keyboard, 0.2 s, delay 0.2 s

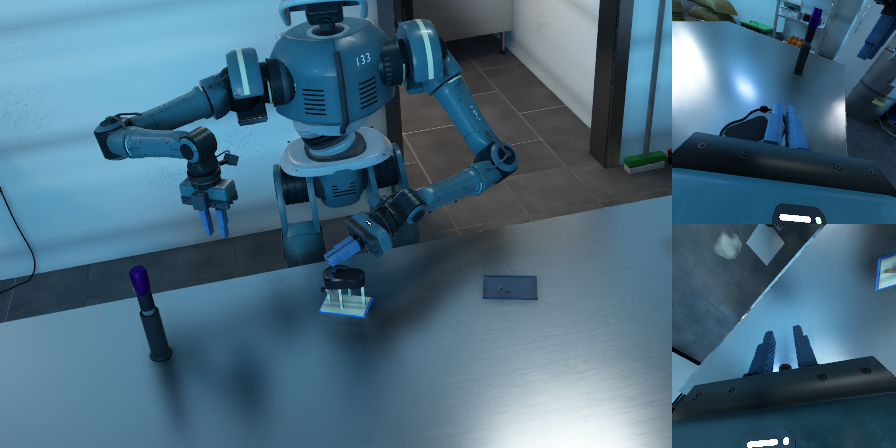R -359 958 1509, 0 100 0, 93 0 -36, 26. L -114 1021 1456, -84 25 -49, -50 0 86, 6. Base. Camera 1130, -6 54 84, 99 10 0

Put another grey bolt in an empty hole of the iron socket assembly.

L> f1 x6
